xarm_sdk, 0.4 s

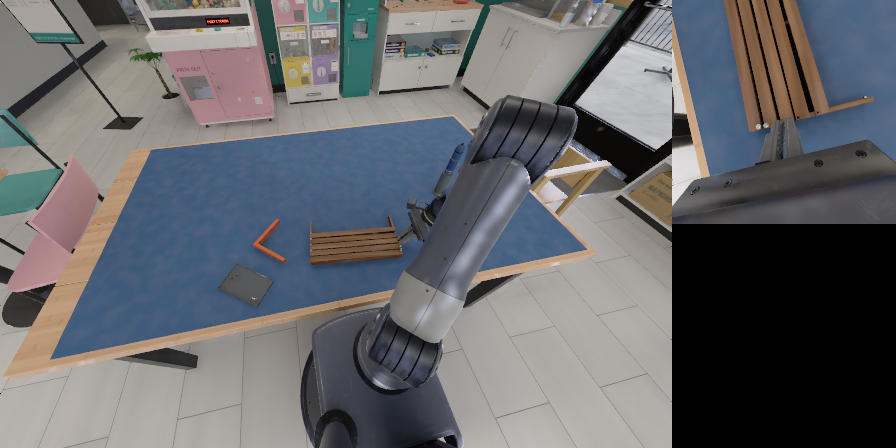R 378 -173 36, 5 48 -87, 100 -9 1, 6. Base. Camera 13 138 687, 59 -12 -80, -20 -98 0
arm.set_servo_cartesian([378.3, -172.6, 35.8, 179.4, -29.0, 85.0])
arm.set_gripper_position(48)
base.move(0.0, 0.0, 0.0)

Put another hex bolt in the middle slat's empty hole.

arm.set_servo_cartesian([378.6, -172.8, 34.7, 179.5, -28.8, 84.9])
arm.set_gripper_position(87)
base.move(0.0, -0.2, 0.0)
